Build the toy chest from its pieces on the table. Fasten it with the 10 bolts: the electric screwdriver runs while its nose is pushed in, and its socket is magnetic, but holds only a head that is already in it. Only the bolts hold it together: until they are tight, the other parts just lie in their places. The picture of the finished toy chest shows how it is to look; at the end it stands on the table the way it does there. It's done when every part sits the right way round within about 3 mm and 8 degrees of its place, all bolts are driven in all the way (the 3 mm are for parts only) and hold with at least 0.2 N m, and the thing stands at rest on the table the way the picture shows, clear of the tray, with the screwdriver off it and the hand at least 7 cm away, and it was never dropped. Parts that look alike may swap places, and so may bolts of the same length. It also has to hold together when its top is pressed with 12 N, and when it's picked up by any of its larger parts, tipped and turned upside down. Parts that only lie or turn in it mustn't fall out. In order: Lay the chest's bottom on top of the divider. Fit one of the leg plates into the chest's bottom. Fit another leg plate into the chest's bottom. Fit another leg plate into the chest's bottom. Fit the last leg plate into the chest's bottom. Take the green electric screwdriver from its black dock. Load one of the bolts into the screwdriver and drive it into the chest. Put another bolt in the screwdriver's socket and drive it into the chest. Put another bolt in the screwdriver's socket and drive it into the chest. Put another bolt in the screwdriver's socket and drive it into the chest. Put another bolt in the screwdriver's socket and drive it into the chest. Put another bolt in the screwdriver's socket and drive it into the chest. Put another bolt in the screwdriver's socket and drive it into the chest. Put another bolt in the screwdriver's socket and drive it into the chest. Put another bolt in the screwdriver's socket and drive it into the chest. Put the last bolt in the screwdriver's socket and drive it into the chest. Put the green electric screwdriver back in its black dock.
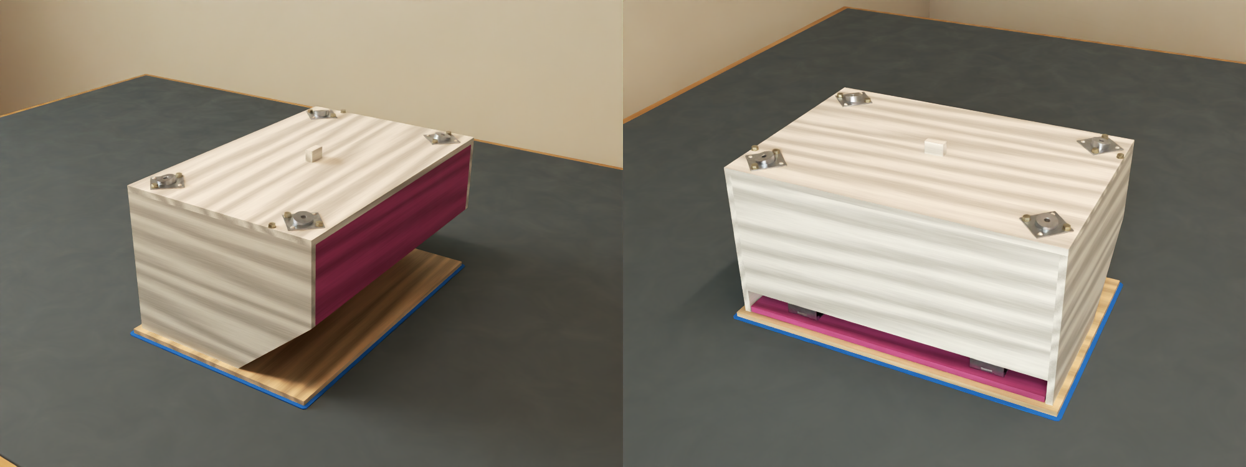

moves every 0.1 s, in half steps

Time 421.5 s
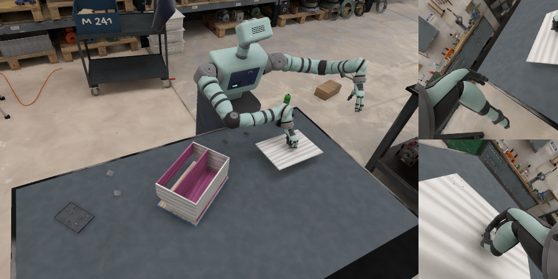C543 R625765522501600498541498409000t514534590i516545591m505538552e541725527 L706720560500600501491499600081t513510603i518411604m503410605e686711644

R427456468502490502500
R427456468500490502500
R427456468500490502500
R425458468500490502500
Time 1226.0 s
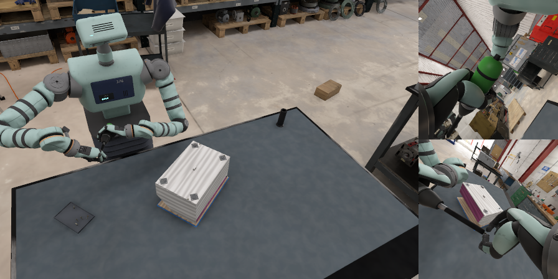C543 R403711439507598521600493498003t515528590i515550591m505537556e310689452 L392719477425558468560580503000t513466603i517461604m504463601e474749542

Rt500499500m500500505
Rm500500504
Rm500500502
Rm500500502
hold
Lt505481492
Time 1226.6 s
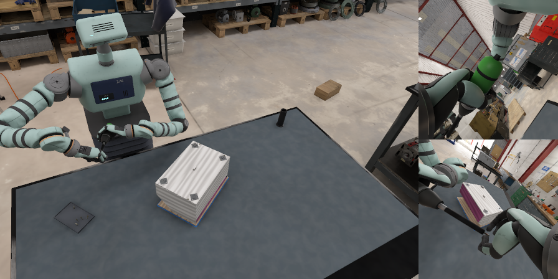C543 R403711439507598521600493498004t515527590i515552592m505536561e310689452 L392719477425558468560580503000t513466603i517461604m504463601e474749542

hold
hold
hold
L500496506t506481492
L500496510
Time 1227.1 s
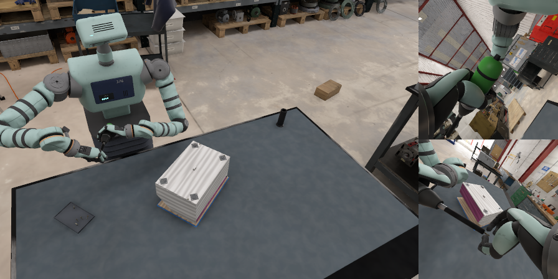C543 R403711439507598521600493498004t515527590i515552592m505536562e310689452 L391719478425558468560580503000t512466603i517461604m504463601e474749543

L500498516
L502498522
L509496526504498502500
L517492528508496504500
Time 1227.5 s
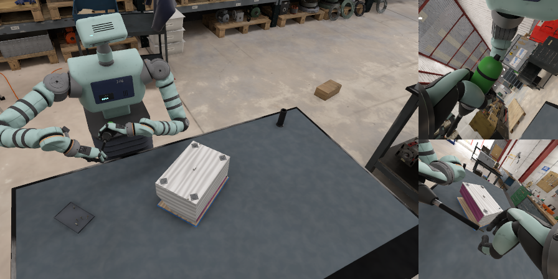C543 R403711439507598521600493498004t515527590i515552592m505536562e310689452 L392719481425558468560580505000t512466603i517461604m504463601e476750546

L533488527516494508500
L549484525524490513500
L566480521530486519500
L578478516536484521500
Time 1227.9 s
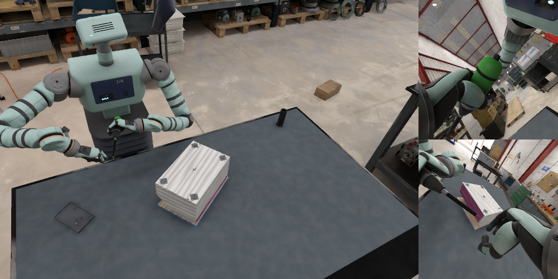C543 R403711439507598521600493498004t515527590i515552592m505536562e310689452 L402716486422555472550583524000t512466603i517461604m504463601e482750555

L584476516539482523500e539492559
L584474516541480525500
L584474516541480525500
L586476514541480523500
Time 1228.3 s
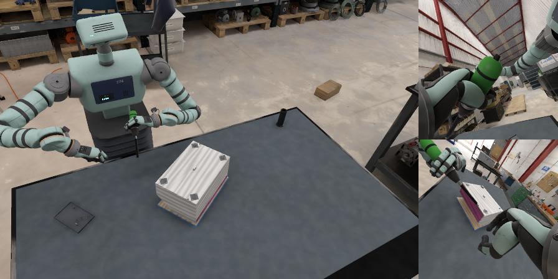C543 R404711439507598521600493498004t515527590i515552592m505536562e310689452 L421711489416548476529579554000t512466603i517461604m504463601e492746569

L586478516543482523500
L586476516541482525500
L586476516541480525500
L588476516541480525500
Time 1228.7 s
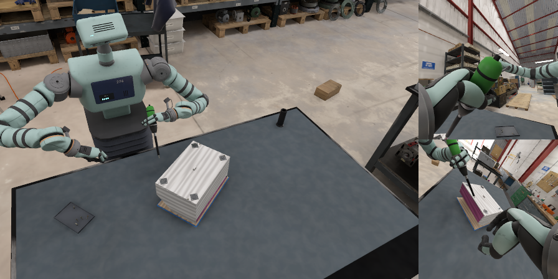C543 R404711439507598521600493498004t515527590i515552592m505536562e310689452 L441706492411539478507560580000t512466603i517461604m504463601e503736583

L588476514541480525500
L586476514543480523500
L586474516543480523500
L588472516541480523500
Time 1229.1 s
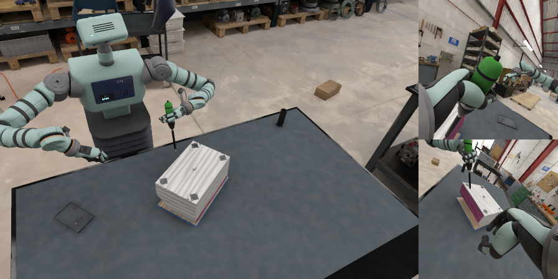C543 R404711439507598521600493498004t515527590i515552592m505536562e310689452 L460701495408530475485531594000t512466603i517461604m504463601e510721597

L584476516539482523500
L576482514536482521500
L562492513530484517500
L546500509522488514500
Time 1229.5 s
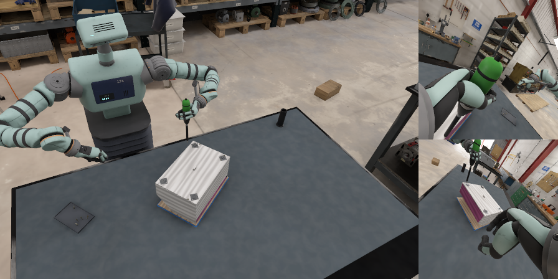C543 R404711439507598521600493498004t515527590i515552592m505536562e310689452 L477698498407522470470502595000t512465603i517461604m504463601e512707606

L528508507514494508500
L514512506508496504500
L506512502
L500506502
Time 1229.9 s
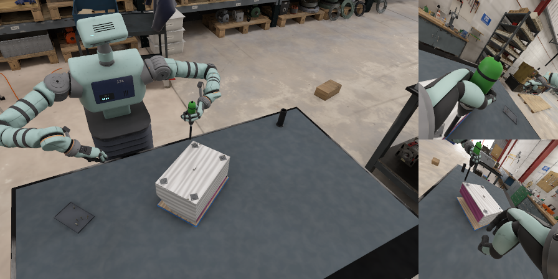C543 R404711439507598521600493498004t515527590i515552592m505536562e310689452 L482702498407520468466494594000t512465603i517461604m504463601e512706608

L498502502
hold
hold
hold
hold
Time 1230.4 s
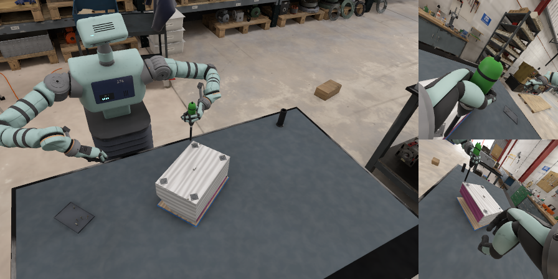C543 R404711439507598521600493498004t515527590i515552592m505536562e310689452 L482702498407520468466494594000t512465603i517461604m504463601e511707608

hold
hold
hold
hold
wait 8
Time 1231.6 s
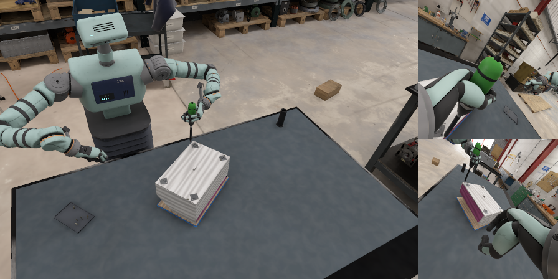C543 R404711439507598521600493498004t515527590i515552592m505536562e310689452 L482702498407520468466494594000t512465603i517461604m504463601e511707608

hold
hold
hold
hold
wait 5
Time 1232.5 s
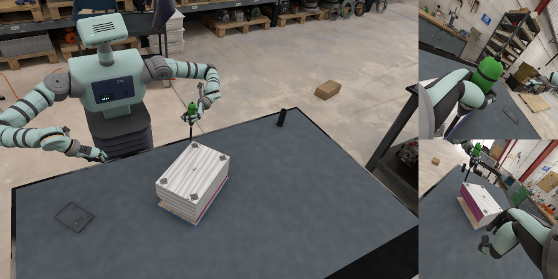C543 R404711439507598521600493498004t515527590i515552592m505536562e310689452 L482702498407520468466494594000t512465603i517461604m504463601e511707608

hold
hold
hold
hold
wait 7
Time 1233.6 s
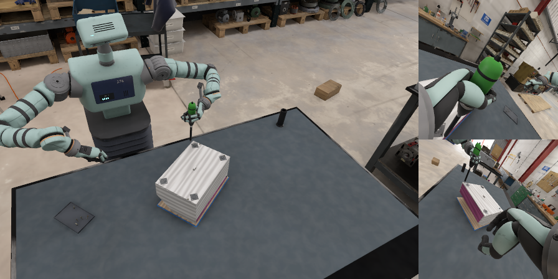C543 R404711439507598521600493498004t515527590i515552592m505536562e310689452 L482702498407520468466494594000t512465603i517461604m504463601e511707608

hold
hold
hold
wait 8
L500496500
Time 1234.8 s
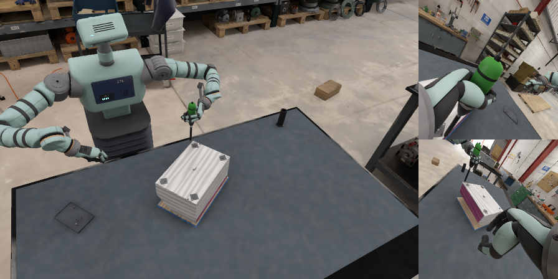C543 R404711439507598521600493498004t515527590i515552592m505536562e310689452 L482702498407520468466494594000t512465603i517461604m504463601e511707608

L502498498
L504498496
L506500496
L506502498
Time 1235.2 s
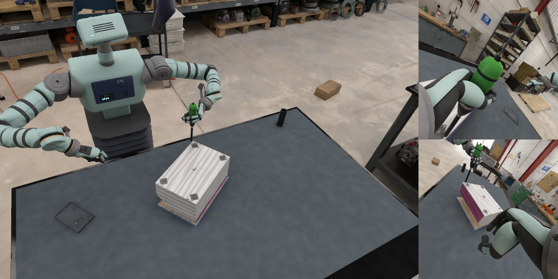C543 R404711439507598521600493498004t515527590i515552592m505536562e310689452 L483703497407520468467494594000t512465603i517461604m504463601e512708607

L504502498
hold
hold
L496496502
hold
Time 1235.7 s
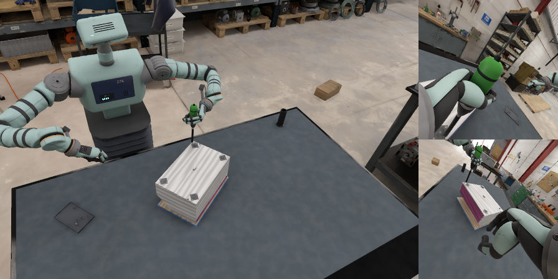C543 R404711439507598521600493498004t515527590i515552592m505536562e310689452 L484704497407520468466494594000t512465603i517461604m504463601e512708607

hold
hold
L498496502
hold
hold
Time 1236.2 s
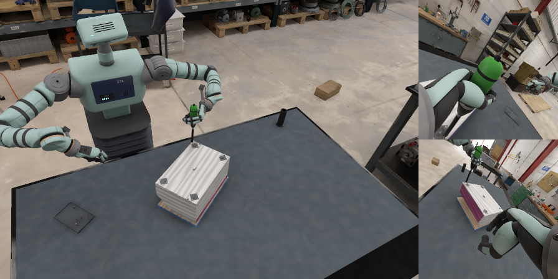C543 R404711439507598521600493498004t515527590i515552592m505536562e310689452 L484704497407520468466494594000t512465603i517461604m504463601e512708607

hold
hold
hold
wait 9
L498498502
